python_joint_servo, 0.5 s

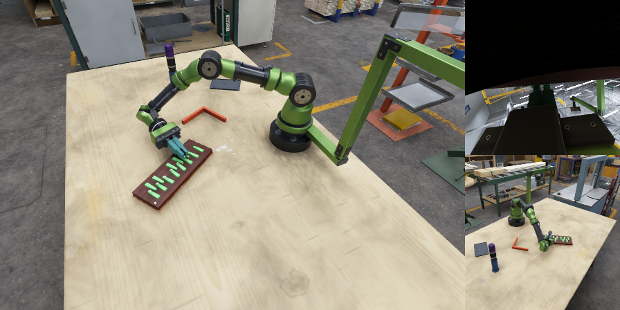R joints 28 71 6 62 -11 140 -18, 422 -35 813, -34 92 -22, -94 -34 0, 6. Camera 520 583 1430, -29 -63 -72, -91 41 1
arm.servo_j([0.497, 1.240, 0.106, 1.082, -0.197, 2.448, -0.320])
arm.gripper.move(0.006)

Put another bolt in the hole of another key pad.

arm.servo_j([0.494, 1.233, 0.097, 1.095, -0.180, 2.435, -0.316])
arm.gripper.move(0.021)
